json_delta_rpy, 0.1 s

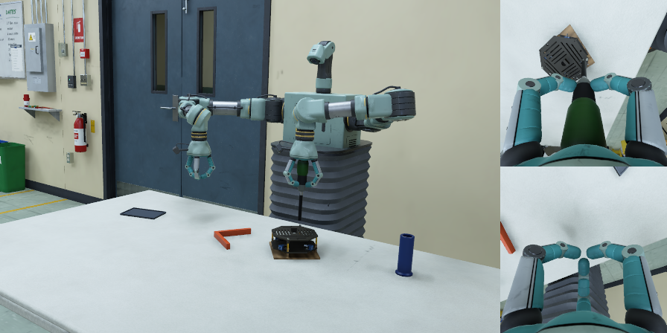R 442 -296 148, 0 1 -100, -87 -50 -1, 11, tips 0 -13 133, 12 7 132, -12 7 133. L 471 166 197, 4 0 -100, -83 -56 -3, 23, tips 0 19 131, 16 -11 132, -19 -8 133. Base. Camera 1805 904 538, -80 -57 -18, -58 81 3

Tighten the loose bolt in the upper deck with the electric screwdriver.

{"left": {"position": {"x": -0.4, "y": 0.4, "z": -0.9}, "rotation": {"roll": -0.1, "pitch": 0.1, "yaw": 0.1}, "grip": 0.06}}
